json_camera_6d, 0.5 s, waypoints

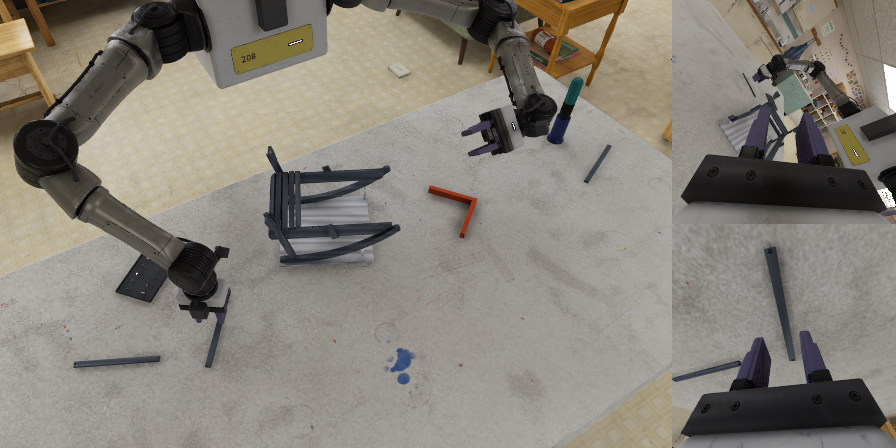R -271 194 1134, 2 64 77, 100 6 -7, 38. L 294 -175 1114, -87 39 -30, -36 -92 -14, 34. Base. Camera 1064, -2 -64 -77
{"right": {"position": [-0.271, 0.194, 1.134], "rotation": [0.090, -0.764, 0.639, 0.996, 0.057, -0.072], "gripper": 0.038}, "left": {"position": [0.294, -0.175, 1.114], "rotation": [0.336, 0.015, -0.942, -0.359, -0.922, -0.143], "gripper": 0.034}, "base": [0.000, 0.000, 0.000]}

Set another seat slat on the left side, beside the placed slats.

{"right": {"position": [-0.267, 0.221, 1.167], "rotation": [0.090, -0.763, 0.640, 0.996, 0.056, -0.073], "gripper": 0.028}, "left": {"position": [0.294, -0.175, 1.114], "rotation": [0.334, 0.016, -0.942, -0.360, -0.922, -0.143], "gripper": 0.034}, "base": [0.000, 0.000, 0.000]}
